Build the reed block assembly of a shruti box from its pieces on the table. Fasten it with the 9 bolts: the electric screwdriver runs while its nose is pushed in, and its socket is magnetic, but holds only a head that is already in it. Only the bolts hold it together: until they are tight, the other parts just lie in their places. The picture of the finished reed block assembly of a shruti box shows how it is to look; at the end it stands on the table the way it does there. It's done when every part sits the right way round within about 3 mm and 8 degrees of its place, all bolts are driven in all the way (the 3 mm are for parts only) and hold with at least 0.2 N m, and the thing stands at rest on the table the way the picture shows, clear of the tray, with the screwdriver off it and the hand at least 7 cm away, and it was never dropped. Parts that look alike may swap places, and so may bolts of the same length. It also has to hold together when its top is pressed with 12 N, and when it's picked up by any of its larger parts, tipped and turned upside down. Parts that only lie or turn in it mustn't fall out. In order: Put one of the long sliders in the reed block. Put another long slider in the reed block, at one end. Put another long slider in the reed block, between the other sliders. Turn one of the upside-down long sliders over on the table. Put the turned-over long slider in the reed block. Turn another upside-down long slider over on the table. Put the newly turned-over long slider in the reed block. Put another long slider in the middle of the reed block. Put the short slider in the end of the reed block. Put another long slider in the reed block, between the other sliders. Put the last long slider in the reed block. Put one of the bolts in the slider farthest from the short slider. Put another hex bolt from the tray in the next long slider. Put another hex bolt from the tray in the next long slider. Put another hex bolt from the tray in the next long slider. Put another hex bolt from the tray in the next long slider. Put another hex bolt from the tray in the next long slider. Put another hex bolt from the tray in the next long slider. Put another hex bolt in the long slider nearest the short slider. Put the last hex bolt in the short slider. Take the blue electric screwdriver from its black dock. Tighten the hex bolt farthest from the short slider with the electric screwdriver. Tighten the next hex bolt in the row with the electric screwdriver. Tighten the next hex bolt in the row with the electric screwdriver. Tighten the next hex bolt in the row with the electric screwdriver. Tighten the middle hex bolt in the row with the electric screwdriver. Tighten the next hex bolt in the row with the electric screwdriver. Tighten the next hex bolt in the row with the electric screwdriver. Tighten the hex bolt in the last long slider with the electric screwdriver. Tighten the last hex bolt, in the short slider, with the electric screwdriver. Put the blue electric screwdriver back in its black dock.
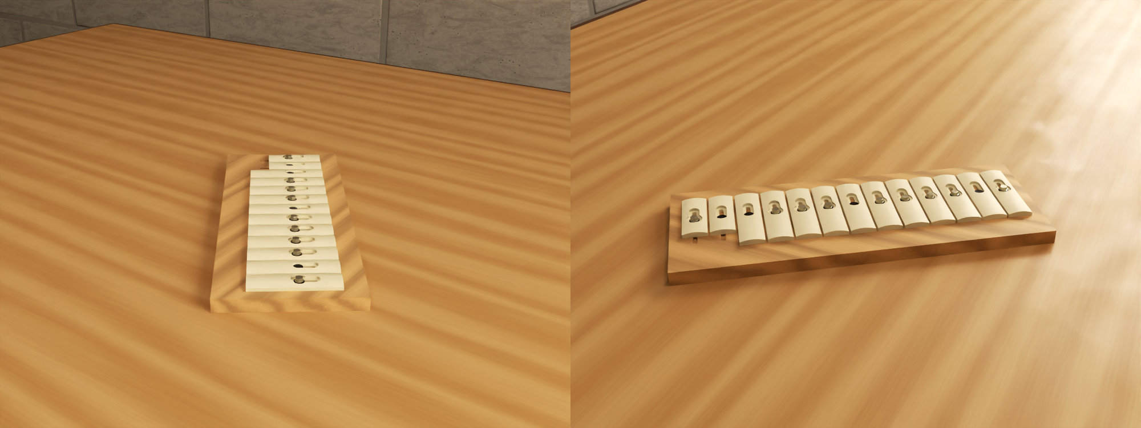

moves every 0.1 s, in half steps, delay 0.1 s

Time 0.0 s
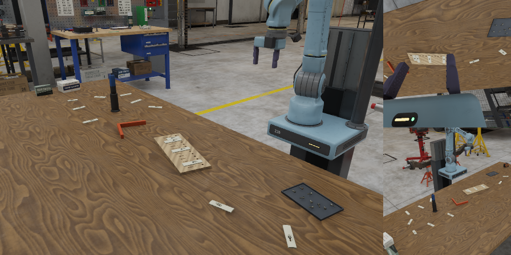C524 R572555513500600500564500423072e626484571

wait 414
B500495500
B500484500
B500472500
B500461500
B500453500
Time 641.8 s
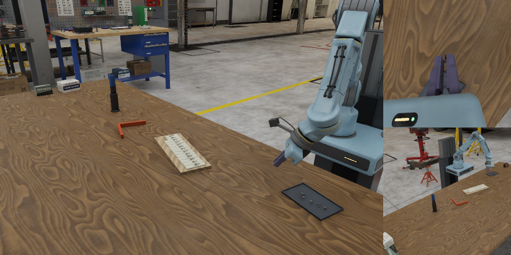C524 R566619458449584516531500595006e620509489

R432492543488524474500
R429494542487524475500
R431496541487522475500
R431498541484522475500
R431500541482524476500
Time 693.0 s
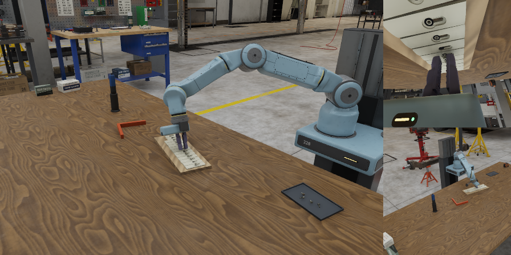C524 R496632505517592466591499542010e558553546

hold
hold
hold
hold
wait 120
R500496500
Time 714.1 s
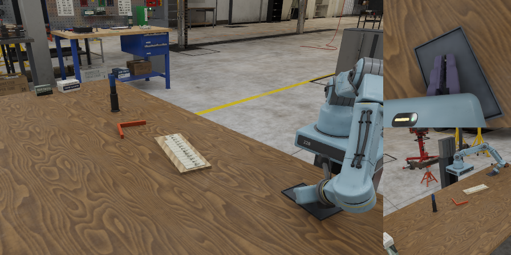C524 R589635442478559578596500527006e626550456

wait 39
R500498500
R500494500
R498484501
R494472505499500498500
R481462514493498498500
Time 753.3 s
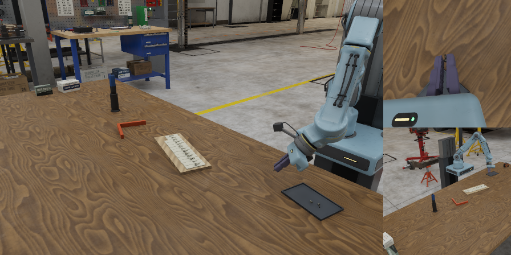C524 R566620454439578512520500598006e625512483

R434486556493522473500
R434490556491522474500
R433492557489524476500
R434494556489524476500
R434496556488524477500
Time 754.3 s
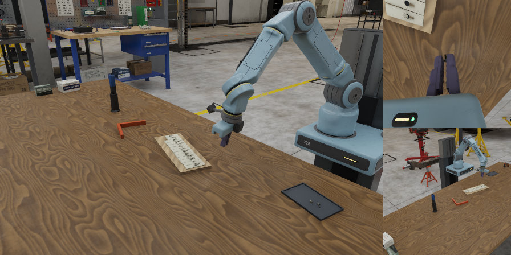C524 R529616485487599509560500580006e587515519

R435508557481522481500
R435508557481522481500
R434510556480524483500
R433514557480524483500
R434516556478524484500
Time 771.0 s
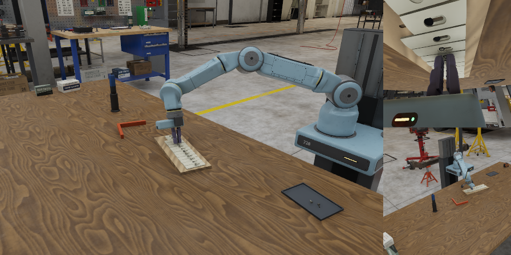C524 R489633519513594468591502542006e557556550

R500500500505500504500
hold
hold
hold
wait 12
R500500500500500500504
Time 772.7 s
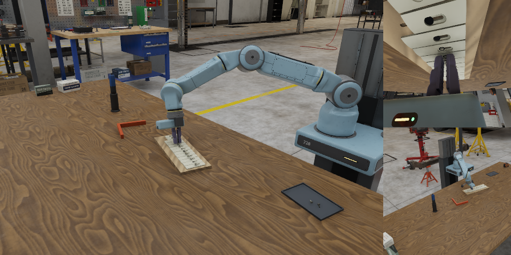C524 R489633519511595471591502542006e558555550

hold
hold
hold
R503498500
R503494500
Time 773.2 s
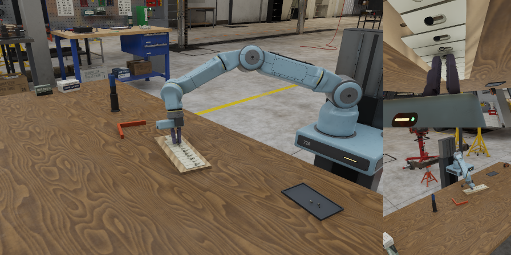C524 R489633519511595471591502542010e558555550

R500492500
hold
hold
hold
hold
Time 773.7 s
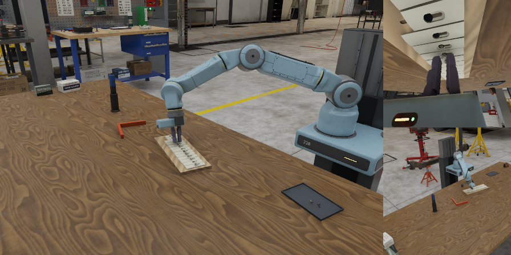C524 R489632519511595471591502542010e558554550

hold
hold
hold
hold
hold
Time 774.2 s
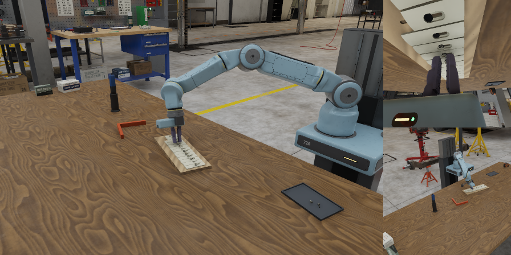C524 R489632519511595471591502542010e558554550

hold
hold
hold
hold
hold
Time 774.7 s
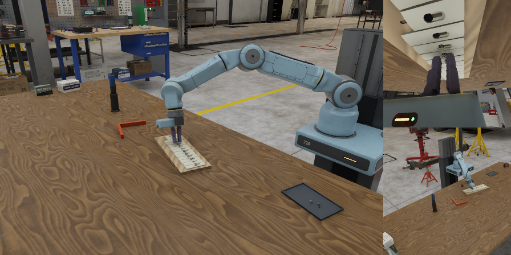C524 R489632519511595471591502542010e558554550

hold
hold
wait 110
R500496500
R500490500
R502482499
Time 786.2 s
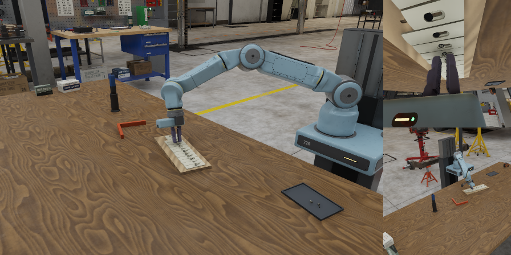C524 R489631519511595471591502542010e558554550

R506476495501500502500
R520468483507502502500
R536460468514502505500
R553458454518502507500
R564464448520504507500
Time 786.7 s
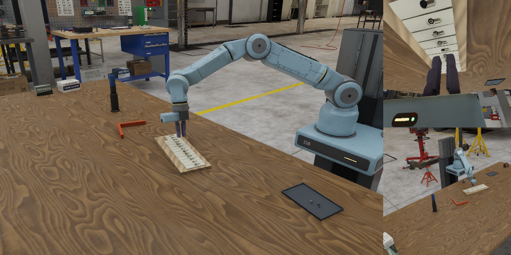C524 R495623514508597477591502541010e562544547

R569472442522504509500
R571478441523504511500
R571484441524504509500
R571486438523504508500
R573488437523504508500
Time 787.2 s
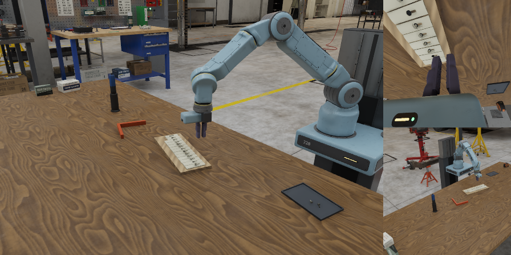C524 R514617499498600498593502538010e576523531

R572490439526504508500
R573492437526504508500
R571494438523504508500
R571498441523504508500
R573500437526504508500
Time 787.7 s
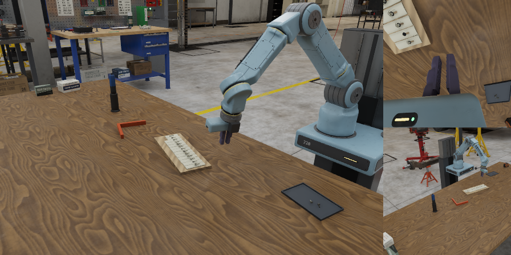C524 R534614482491598520594502534010e591515511

R571500435526504508500
R573502437525504507500
R572504439525504507500
R573506437525504507500
R573506437525504507500
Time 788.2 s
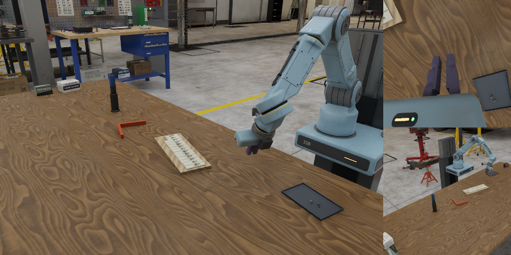C524 R554615465485589542595501531010e605517491

R571508438525504507500
R571512441525504507500
R571514441526504505500
R569518439526504505500
R569522439524504505500
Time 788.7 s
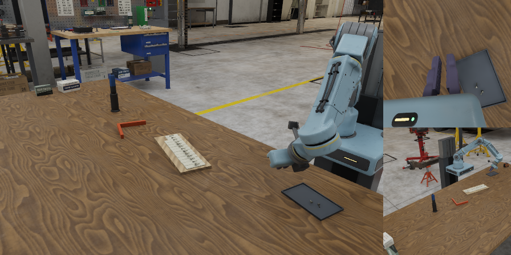C524 R574618448482576563596501527010e617528472

R567526443524504505500
R564532445522502506500
R554538455518502504500
R539540469514502502500
R523536483508502501500
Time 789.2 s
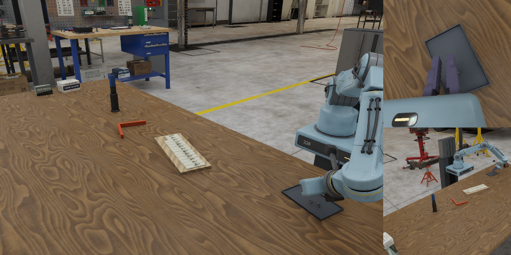C524 R591626434480561577597501524010e629546456

R512528493
R504516499
hold
hold
hold
hold
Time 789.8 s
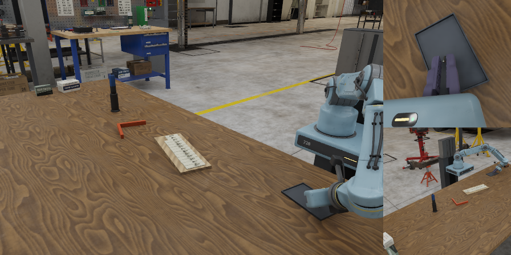C524 R593631433481559578597500524010e630554453

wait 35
R499502498
R494508499502502499500
R493514500502504499500
R493514500
R497512502
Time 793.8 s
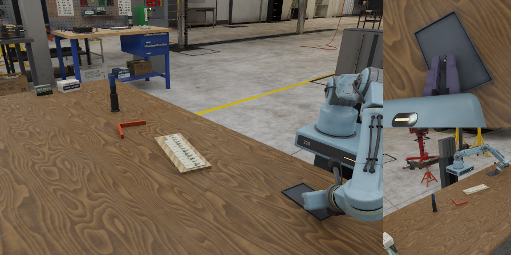C524 R592633432482559579598500522010e629556453

R498512501
R500508500
R500504500
R500500500500500500497
hold
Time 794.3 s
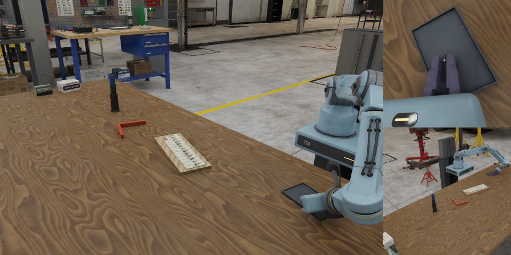C524 R592635433482559579598500522010e628558452

hold
hold
hold
R500500500500500500497
hold
hold
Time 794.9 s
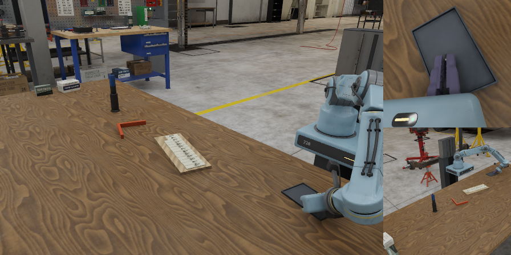C524 R592635433482559579598500522005e628558452

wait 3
R498500501
R496500501
R496500501
hold
R498500501500500500504
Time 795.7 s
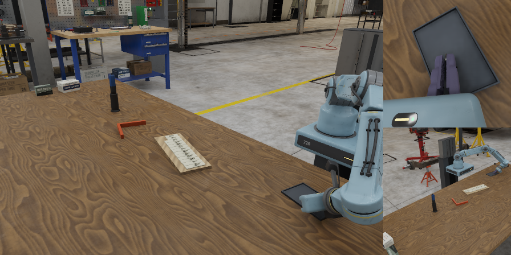C524 R591635433482559579598500522005e628558452

hold
hold
hold
hold
hold
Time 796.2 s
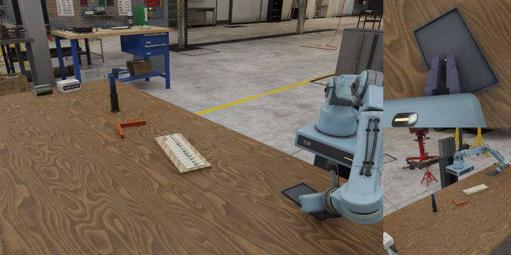C524 R591635433482559579598500522010e628558453

hold
hold
hold
hold
hold
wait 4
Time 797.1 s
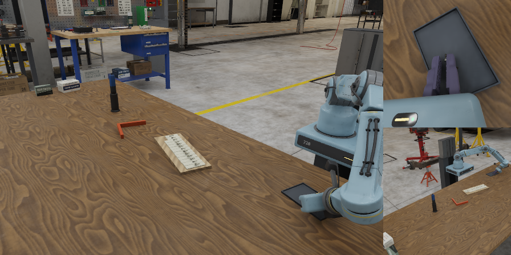C524 R591635433482559579598500522010e628558453

hold
hold
hold
hold
hold
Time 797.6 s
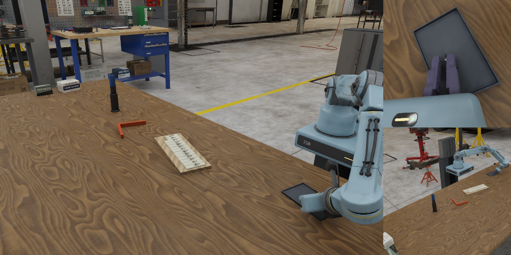C524 R591635433482559579598500522010e628558453

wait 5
R502498499
R503494500
R501492502
R500490500500502500500
R502486499500506500500
R503484498500512500500
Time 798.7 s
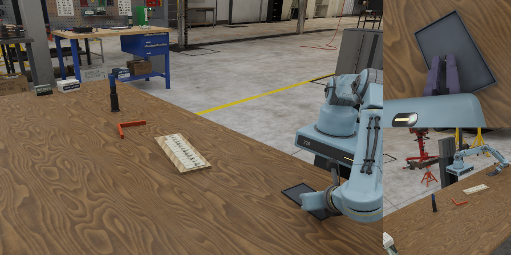C524 R591633433483559579598500521010e628556453

R502488496500520500500
R502494496500524500500
R500498497500522500500
R502500499500520500500
R502504499502516499500
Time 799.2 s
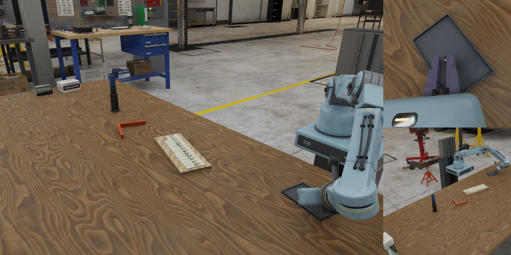C524 R592631432496559581600500505010e625559453

R502506499502510499500
R502504499500506500500
hold
hold
R500500500
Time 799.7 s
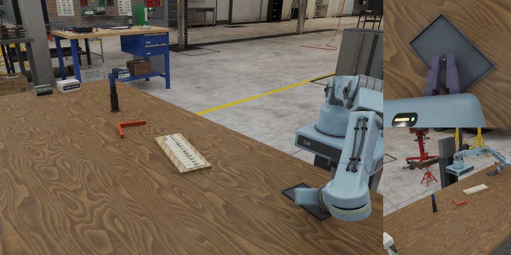C524 R592631432504559581600500495010e623561453

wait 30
R500498500500498500500
R500492500500496500500
R501486502500492500500
R501488502500486500500
R501494502500482500500
R500502503500482500500
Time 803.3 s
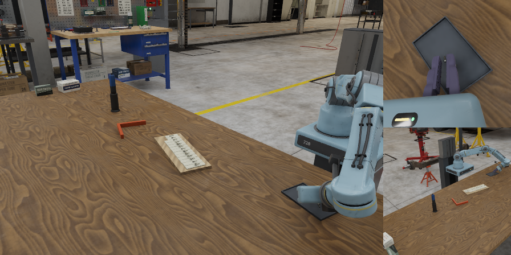C524 R592629432497559581600499504010e625558453

R500506503500482500500
R501510502500488500500
R500512500500494500500
R500510500
R500504500
